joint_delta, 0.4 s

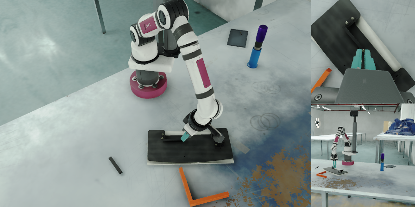R joints -41 45 96 -26 68 150, 289 212 53, -17 -29 -94, -84 54 -1, 6. Camera 812 264 857, -63 -18 -76, -21 98 -6

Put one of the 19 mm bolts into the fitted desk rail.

R500505500502493503494
